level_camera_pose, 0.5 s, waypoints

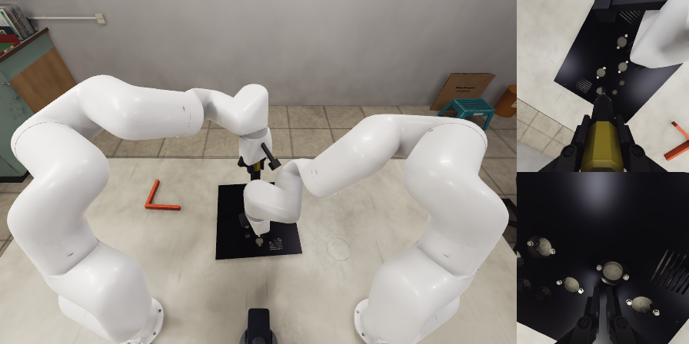R -6 772 431, -2 98 20, 34 20 -92, 8. L -9 612 566, 1 100 1, -78 1 -62, 33. Camera 806, 0 75 66, 100 0 0
R499693358498598520534520408008 L498653392501600501422501438033

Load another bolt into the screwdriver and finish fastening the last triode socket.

R499695358498598521534520408010 L498652392501600500422501437000
